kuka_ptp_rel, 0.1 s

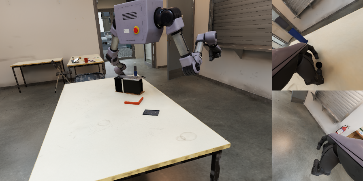R joints 7 18 123 16 -92 10, 482 -331 314, 0 0 -100, 100 0 0, 20, tips 15 22 108, 23 71 109, 5 43 74, -11 40 66, -27 37 59. L joints 3 36 53 68 -32 -42, 392 585 1, 0 1 -100, -100 0 0, 20, tips 16 -22 109, 23 -70 110, 5 -44 74, -11 -40 66, -27 -38 59. Torso joints 590. Base. Camera -943 -827 591, 68 65 -33, 67 -74 -7

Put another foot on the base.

R: GRIP(19.9)
L: PTP_REL {A1 0.49, A2 -0.17, A3 -0.87, A4 0.47, A5 0.07, A6 -0.92}
